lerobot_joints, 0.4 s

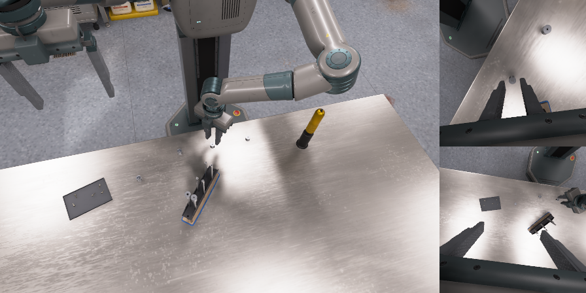R joints 120 61 -86 103 -68 115 -133, 504 -400 498, 0 0 -100, 0 100 0, 128. L joints 85 2 -112 111 -104 72 -116, 406 -84 59, 0 0 -100, 76 65 0, 34. Torso joints 730. Camera 922 -217 922, -48 15 -87, 25 97 3
{"right_j1.pos": 119.8, "right_j2.pos": 60.8, "right_j3.pos": -86.2, "right_j4.pos": 102.7, "right_j5.pos": -67.7, "right_j6.pos": 115.1, "right_j7.pos": -132.5, "right_grip.pos": 100, "left_j1.pos": 84.6, "left_j2.pos": 1.7, "left_j3.pos": -111.9, "left_j4.pos": 111.4, "left_j5.pos": -103.9, "left_j6.pos": 71.6, "left_j7.pos": -116.2, "left_grip.pos": 26, "t1.pos": 730.1}

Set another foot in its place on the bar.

{"right_j1.pos": 119.8, "right_j2.pos": 60.8, "right_j3.pos": -86.2, "right_j4.pos": 102.7, "right_j5.pos": -67.7, "right_j6.pos": 115.1, "right_j7.pos": -132.5, "right_grip.pos": 100, "left_j1.pos": 84.2, "left_j2.pos": 1.6, "left_j3.pos": -112.4, "left_j4.pos": 111.3, "left_j5.pos": -104.5, "left_j6.pos": 71.4, "left_j7.pos": -116.6, "left_grip.pos": 26, "t1.pos": 730.1}
